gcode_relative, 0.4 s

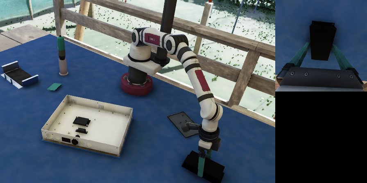R 299 497 29, 1 17 -99, -100 -1 -1, 80. Camera 969 546 768, -71 -39 -58, -54 84 9

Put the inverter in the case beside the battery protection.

G91 G1 X0.2 Y0.0 Z-0.5 A0.1 B0.5 C0.0 S58.6
